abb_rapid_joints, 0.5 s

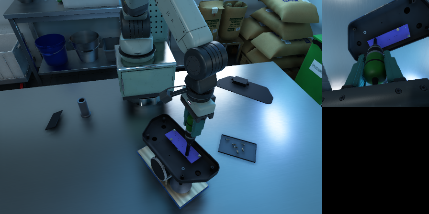R joints 4 34 22 97 -16 52 -76, 489 70 1031, 0 -2 -100, -98 -19 0, 36. Camera 883 -114 1517, -70 16 -69, 20 98 2
MoveAbsJ [4.0,33.6,22.1,97.4,-16.4,52.2,-75.9], vmax, fine, tool0;
g_MoveTo 35.8;

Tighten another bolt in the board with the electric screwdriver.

MoveAbsJ [3.7,34.2,21.8,97.8,-16.8,51.2,-75.6], vmax, fine, tool0;
g_MoveTo 25.9;
